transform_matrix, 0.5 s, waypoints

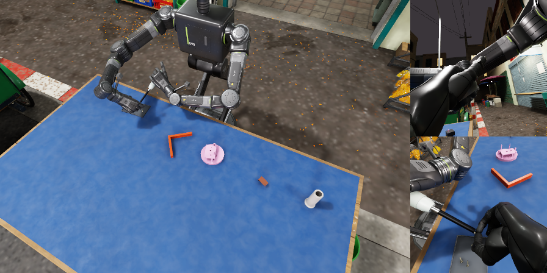R 470 -182 87, -60 -10 -80, 10 97 -20, 0, tips 18 38 106, 19 51 108, 7 44 67, -10 41 60, -21 40 54. L 266 -181 160, -57 -77 -28, -17 45 -88, 0, tips 67 -95 79, 21 -45 85, 5 -36 77, -11 -34 72, -29 -45 74. Base. Camera 1132 586 1065, -52 -28 -81, -46 89 -1
right matrix: -0.795 0.103 -0.598 0.470 0.200 0.975 -0.099 -0.182 0.573 -0.198 -0.796 0.087; gripper: 0.000; thumb: 0.018 0.038 0.106; index: 0.019 0.051 0.108; middle: 0.007 0.044 0.067; ring: -0.010 0.041 0.060; little: -0.021 0.040 0.054
left matrix: -0.803 -0.167 -0.572 0.266 0.455 0.446 -0.770 -0.181 0.383 -0.879 -0.282 0.160; gripper: 0.000; thumb: 0.067 -0.095 0.079; index: 0.021 -0.045 0.085; middle: 0.005 -0.036 0.077; ring: -0.011 -0.034 0.072; little: -0.029 -0.045 0.074
base: 0.000 0.000 0.000

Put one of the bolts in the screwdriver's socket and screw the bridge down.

right matrix: -0.796 0.103 -0.597 0.470 0.200 0.975 -0.099 -0.182 0.572 -0.198 -0.796 0.087; thumb: 0.019 0.040 0.106; index: 0.020 0.049 0.107; middle: 0.007 0.044 0.069; ring: -0.010 0.041 0.061; little: -0.021 0.040 0.056
left matrix: -0.802 -0.163 -0.574 0.261 0.458 0.450 -0.767 -0.180 0.383 -0.878 -0.286 0.163; thumb: 0.065 -0.096 0.080; index: 0.021 -0.045 0.081; middle: 0.005 -0.037 0.071; ring: -0.011 -0.035 0.068; little: -0.029 -0.045 0.073
